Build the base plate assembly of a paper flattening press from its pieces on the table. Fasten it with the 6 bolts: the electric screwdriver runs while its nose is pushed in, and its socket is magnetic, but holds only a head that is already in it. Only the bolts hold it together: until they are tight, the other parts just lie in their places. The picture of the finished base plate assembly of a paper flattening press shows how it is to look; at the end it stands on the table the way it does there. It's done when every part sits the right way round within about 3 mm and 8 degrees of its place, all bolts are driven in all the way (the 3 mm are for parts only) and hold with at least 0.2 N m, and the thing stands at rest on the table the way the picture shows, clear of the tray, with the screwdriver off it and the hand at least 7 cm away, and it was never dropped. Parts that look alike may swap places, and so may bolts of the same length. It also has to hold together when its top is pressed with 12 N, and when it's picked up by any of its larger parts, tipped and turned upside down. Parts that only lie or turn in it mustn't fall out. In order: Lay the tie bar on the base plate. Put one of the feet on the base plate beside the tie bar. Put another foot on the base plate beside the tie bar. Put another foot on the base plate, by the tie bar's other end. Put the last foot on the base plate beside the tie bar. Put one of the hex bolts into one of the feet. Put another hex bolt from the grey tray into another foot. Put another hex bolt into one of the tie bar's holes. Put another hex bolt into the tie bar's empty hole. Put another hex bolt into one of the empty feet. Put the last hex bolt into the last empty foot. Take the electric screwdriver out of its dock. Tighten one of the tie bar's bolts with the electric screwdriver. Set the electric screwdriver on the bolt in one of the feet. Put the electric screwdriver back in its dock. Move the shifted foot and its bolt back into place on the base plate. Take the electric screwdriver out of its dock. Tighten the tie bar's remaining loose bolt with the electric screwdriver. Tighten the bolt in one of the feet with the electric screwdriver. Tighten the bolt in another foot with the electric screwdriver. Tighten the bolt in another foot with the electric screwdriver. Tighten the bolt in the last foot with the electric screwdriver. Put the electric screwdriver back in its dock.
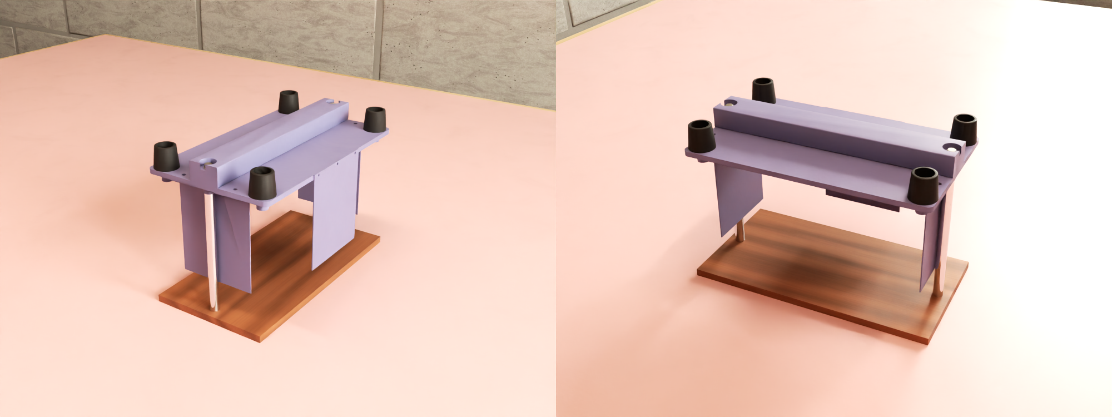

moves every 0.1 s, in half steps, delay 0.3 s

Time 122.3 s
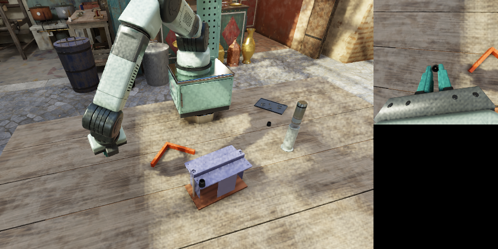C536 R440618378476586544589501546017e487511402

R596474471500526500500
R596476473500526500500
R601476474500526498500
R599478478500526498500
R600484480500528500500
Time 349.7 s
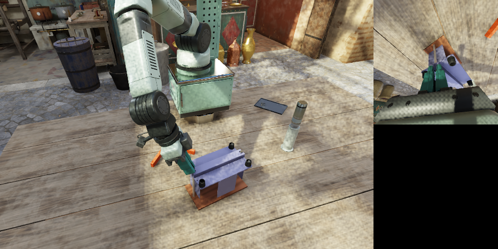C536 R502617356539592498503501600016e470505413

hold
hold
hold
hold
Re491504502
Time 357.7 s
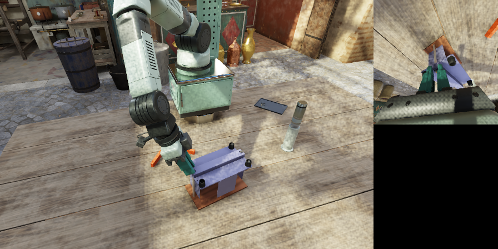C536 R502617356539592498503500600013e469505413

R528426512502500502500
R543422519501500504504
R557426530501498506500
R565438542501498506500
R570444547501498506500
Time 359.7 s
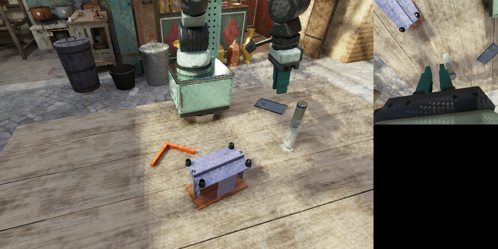C536 R574575397513599500497500600021e516471444

R552508584500498510500
R546512591500498510500
R540516594500498510500
R533522595500498510500
R529526594500498510500
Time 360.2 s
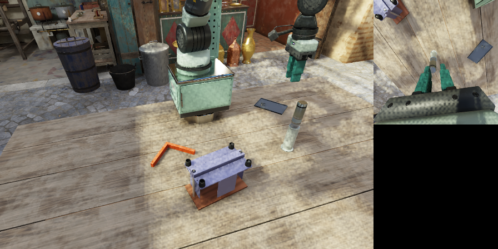C536 R591576419503600500496501600024e527471447

R527530596500498510504
R519536596502498511500
R511540596502498511500
R507544593500496510500
R506544587500498508500
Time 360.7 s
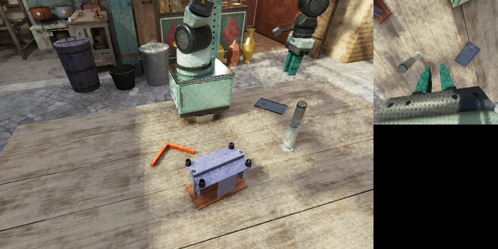C536 R599583445492600499494501600028e539473451

R502548586500498508500
R499554582500498508500
R494562576500498508505
R490568569500498508503
R489576561499498506500
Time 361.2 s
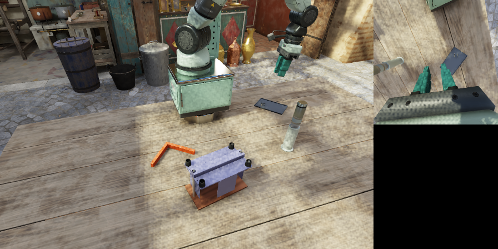C536 R601598472482598498491500600028e557481457

R489588553499498506500
R491594543
R493596535501500504500
R493594525
R493594515500500502500
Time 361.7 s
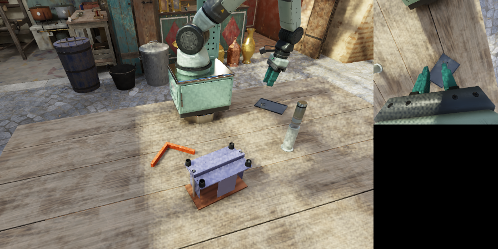C536 R598620488476597497490500599031e575495464

R496580509
R498560508
R497536504
R498518502
R500506500
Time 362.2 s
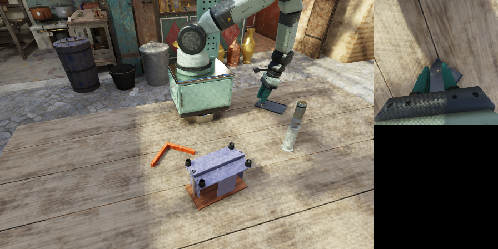C536 R596642492474596497490500599031e587510470

R500502500
hold
hold
hold
hold
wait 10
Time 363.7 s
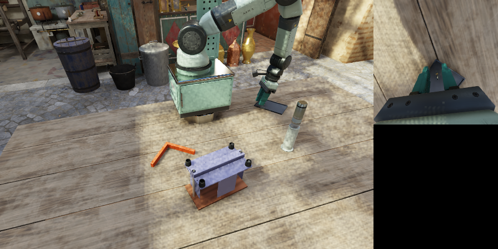C536 R596645493474597497490500599031e590513471

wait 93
R500500500500500500492
R500502500500498500500
R500504498500496500479
R502506498500494500500
R502508498500494500500
R502510498500496500500
R502510500
R502510500
R502508500
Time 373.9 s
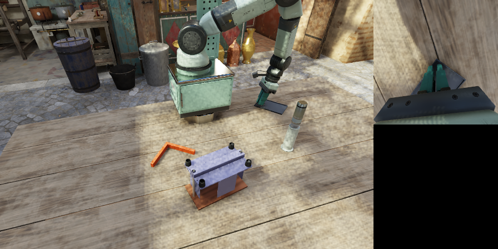C536 R596647493474597496486500599010e590515472

R504506501
R504506501
R500500500
hold
hold
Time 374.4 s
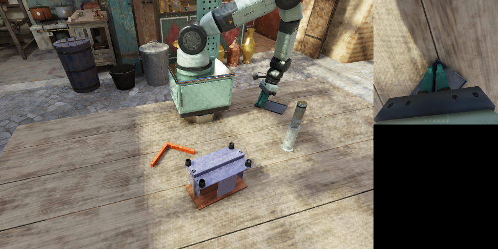C536 R597649492474596496485500599010e591517472

hold
hold
hold
R500500500500500500490
hold
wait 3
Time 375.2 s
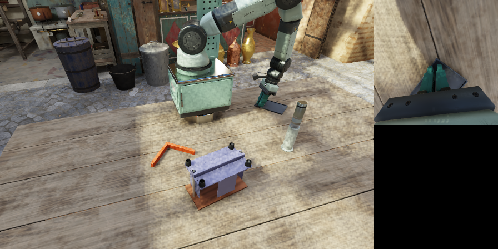C536 R597649492474597496485500599010e591517472

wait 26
R500492500
R500480500
R501460496500502502500
R502438490499504504500
R506420483499510504500
R507410477501516506500
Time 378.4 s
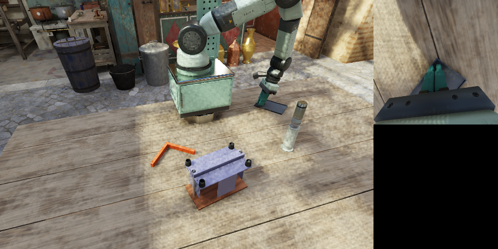C536 R597647492474597496485500599006e590515472

R504412472500522510500
R505414464499528512500
R503424456501532515500
R500436451503534515500
R500446451503534515500
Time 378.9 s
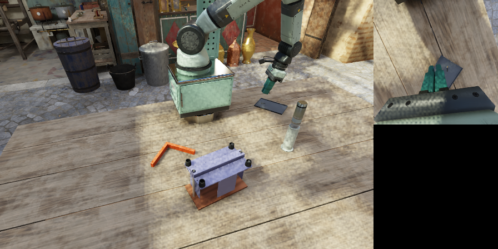C536 R598626487469595499497500600006e580501463

R504450450503534515500
R502456449503534513500
R500462451503534513500
R498466453505534513500
R498466451508534512500
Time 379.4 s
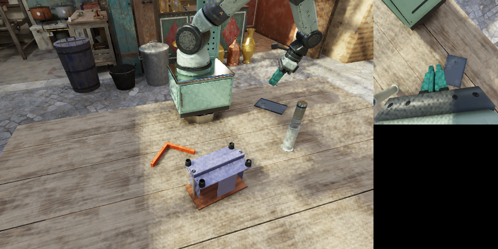C536 R599608475459590512528500596006e571494452

R497472448508534512500
R497476446508534512500
R495478448508534510500
R493478447510534510500
R491478447510534510500
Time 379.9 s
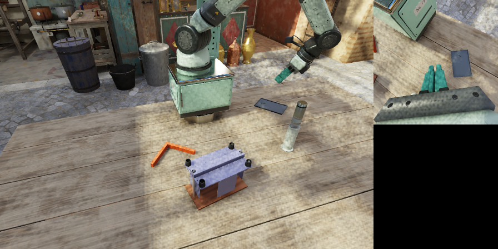C536 R598598459456583533560500580006e564493441

R490480449511532508500
R486480448511534508500
R484480450513534507500
R482482447513534507500
R482486447513534507500
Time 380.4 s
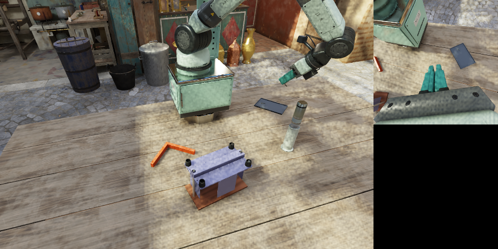C536 R596592446462577552581500559006e559494433

R482488449513534505500
R479486453514534503500
R478486450514534503500
R477488452514532503500
R475492452512532501500
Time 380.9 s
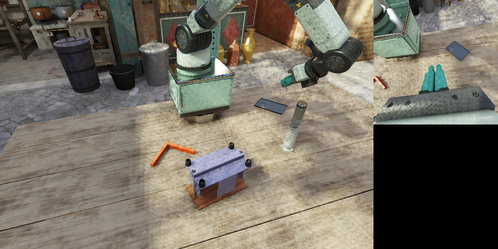C536 R591587431480566572596500526006e548497421

R471492451512534501500
R469492451515534499500
R469490453515534499500
R469492455513534499500
R467494454513534497500
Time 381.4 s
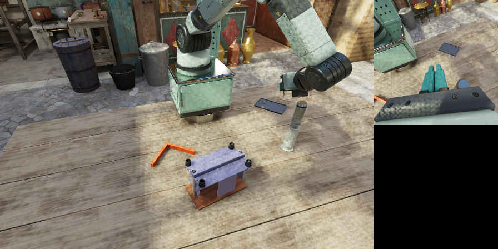C536 R584584417505556583600500494006e537499413

R465496454513532495500
R463496453513534495500
R462496457513534495500
R456498456511534494500
R452498457512534492500
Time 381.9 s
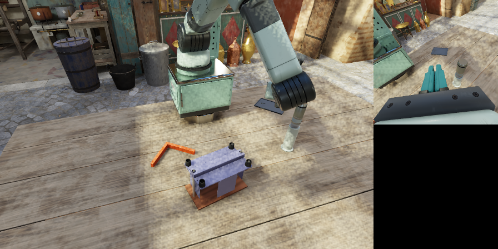C536 R575582404533545583593500463006e524501407

R453500462512534492500
R451502463510534492500
R450504465510534490500
R448504467510534490500
R447504470508532489500
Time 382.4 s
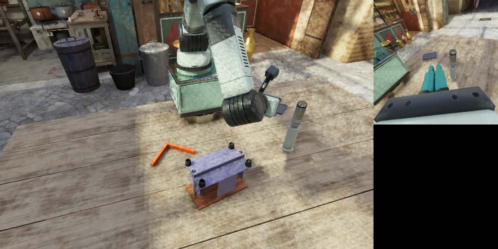C536 R564582394559534573578500437006e512503404

R445504470506534489500
R445506470506534489500
R444506474506532489500
R439506477507534487500
R439508479505534487500
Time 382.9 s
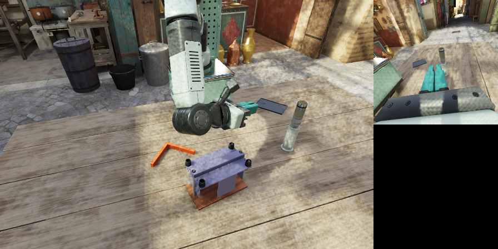C536 R548583384584520550551499414006e494506403

R437512481505534487500
R438514483503534486500
R440516483503534486500
R440522485501534486500
R439526489501534488500
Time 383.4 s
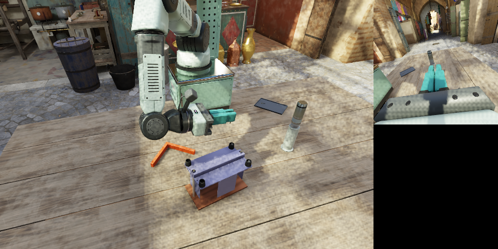C536 R531586378598507521521500402006e478511405

R437532491501534488500
R434538492499532487500
R438546495499530487500
R449554498498528489500
R459556500498524491500
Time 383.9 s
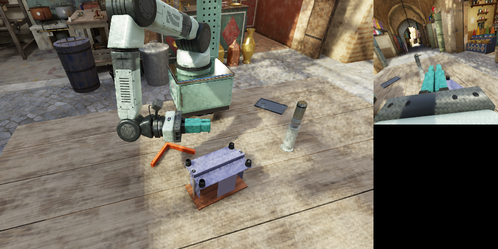C536 R516592375600496492492500400006e465518407

R471550502497516493500
R484536501498508498500
R496522499
R500510498
R500504500500500500500
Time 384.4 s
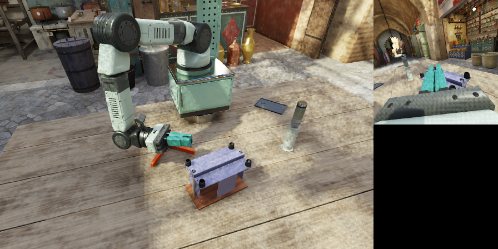C536 R502606374594486469469500405006e452534409

hold
hold
hold
hold
hold
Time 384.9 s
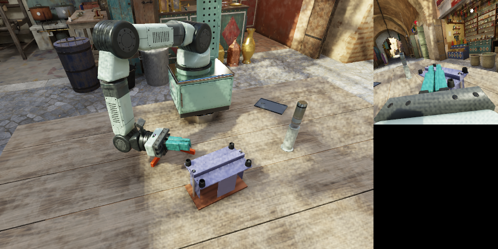C536 R502609374594486468468500405006e451537409

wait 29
R500500498
R499500494
R498500491
R498500489
R498502489
R498502489
R498500489
R499500487
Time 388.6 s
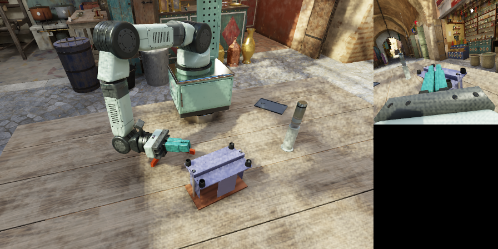C536 R501609372594486468468500405006e452538409

R499500487
R498500489
R498502489
R498502489
R498500489
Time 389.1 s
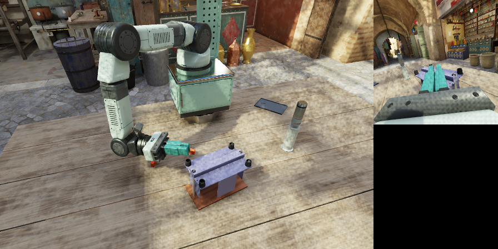C536 R501609369594486468468500405006e452539408

R500502492
R499504494
R499508496
R498510498
R500510500
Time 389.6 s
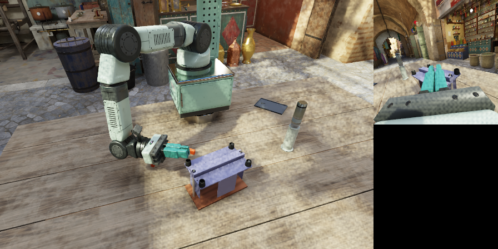C536 R501610366594486468468500405006e453540408

R500508500
R500508500
R500506500
R500506500
hold
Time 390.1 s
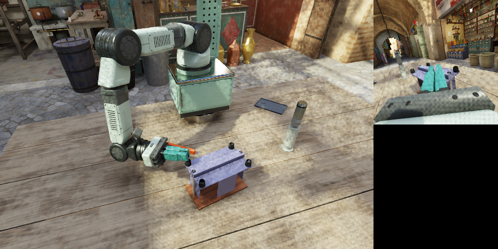C536 R500612366594486468468500405006e452543407

R500502500
hold
R500502500
hold
R500502500
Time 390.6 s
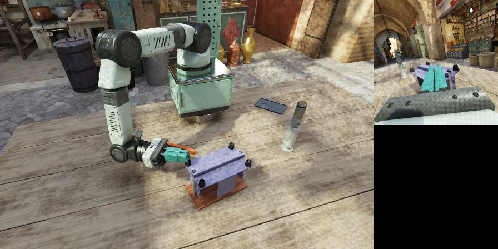C536 R500613366594486468468500405006e452543407

R500502500
hold
hold
hold
Re456508536
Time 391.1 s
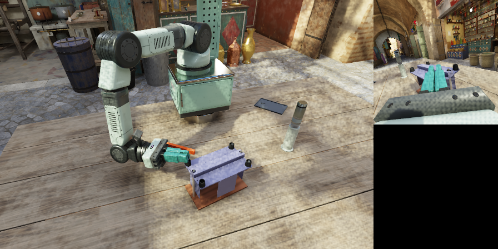C536 R500614366594486468468500405006e452544407

hold
R498502500
R500506500
R500506502
hold
R500506500
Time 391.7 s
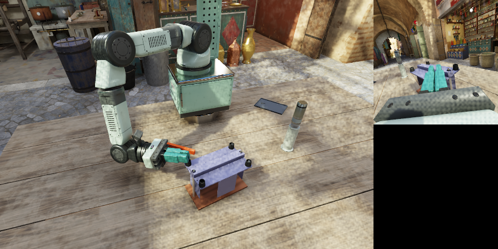C536 R501614366594486468468500405006e447545411

hold
R500504500
hold
hold
hold
hold
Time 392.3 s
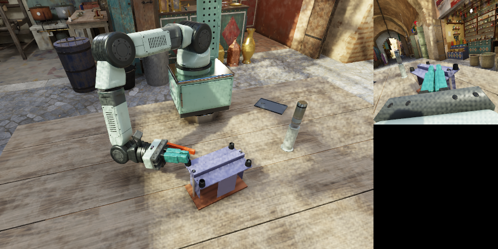C536 R500614366594485468468500405006e447546411

hold
R500504500500500500514e492504507
R500504500500500500504
hold
hold
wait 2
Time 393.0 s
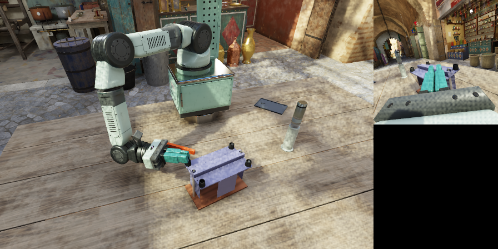C536 R500614366594485468468500405014e446546412

hold
hold
hold
hold
hold
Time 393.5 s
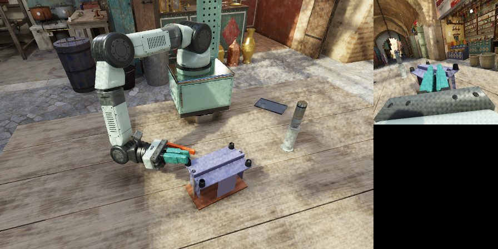C536 R500614366594485468468500405010e446546412

hold
hold
hold
hold
hold
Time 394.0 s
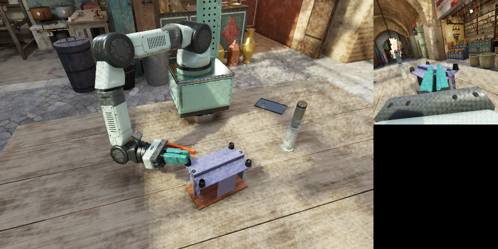C536 R500614366594485468468500405010e446546412

hold
hold
hold
hold
hold
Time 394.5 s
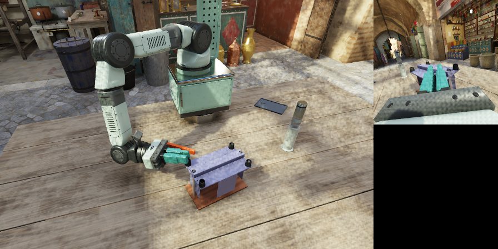C536 R500614366594485468468500405010e446546412

hold
hold
hold
hold
hold
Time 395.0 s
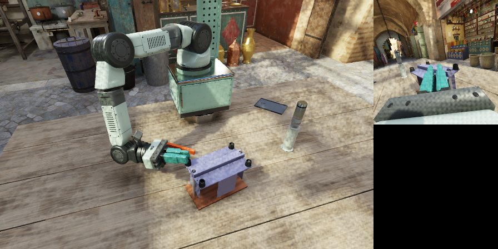C536 R500614366594485468468500405010e446546412

hold
hold
hold
hold
hold
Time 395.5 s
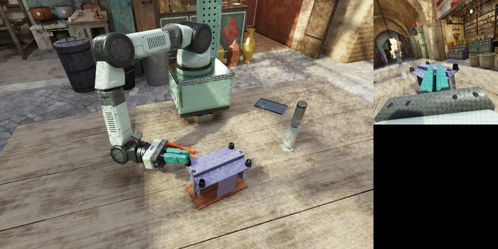C536 R500614366594485468468500405010e446546412

hold
hold
hold
hold
hold
hold
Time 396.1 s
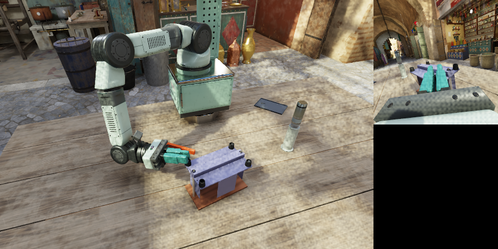C536 R500614366594485468468500405010e446546412

hold
hold
hold
hold
hold
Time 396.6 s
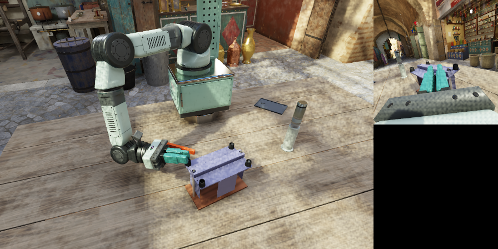C536 R500614366594485468468500405010e446546412

hold
hold
hold
hold
hold
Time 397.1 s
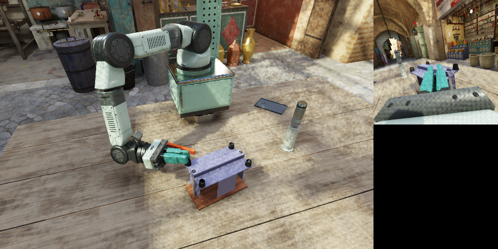C536 R500614366594485468468500405010e446546412

hold
hold
hold
hold
R500498502502500502500
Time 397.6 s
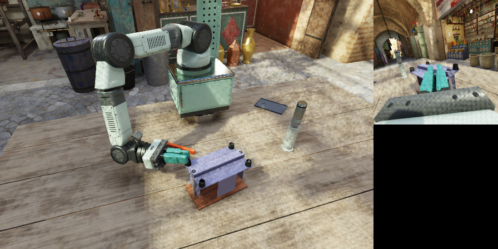C536 R500614366594485468468500405010e446546412

R502488502
R510472502502498502500
R520454504501492504504
R534442513503484507500
R549438520502476509500
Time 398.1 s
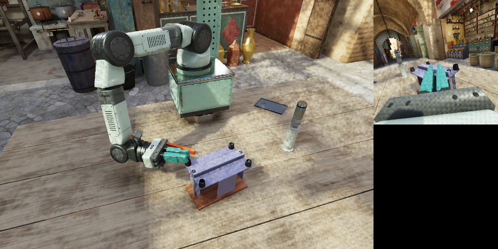C536 R501613366594486468468500405010e446545412

R559442522502470511500
R565452522501466513500
R568464516501466515500
R571472511501466515500
R571476511499466514500
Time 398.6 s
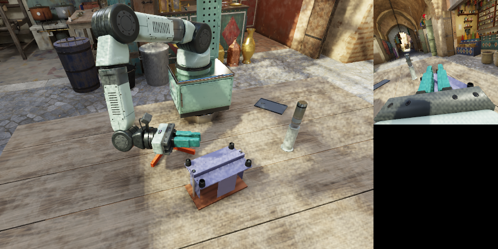C536 R513597371599494488488500401014e457524410

R572478515497464514500
R568482518497466514500
R567486520497466516504
R567488522495466515500
R568488525495466513500
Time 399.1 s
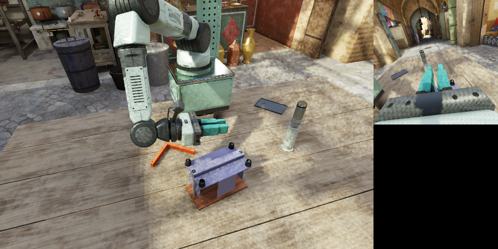C536 R531590374598507518518500402014e471516405

R568488527493466513500
R565488530493466513500
R562492534492466511500
R560496535492466511500
R559500539489466512500
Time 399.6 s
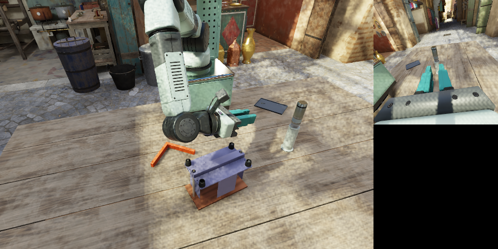C536 R551586382584523550551500414018e492509402

R558502543489464512500
R555502542490466510500
R554500544488466508505
R552500546488466508500
R549498547488466508500
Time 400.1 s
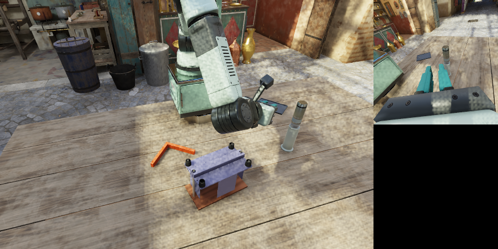C536 R568586392560536572577500436018e510506402

R547500551487466505497
R542502554487466505500
R539506557487464505500
R537508557485464503500
R537508557485466503500
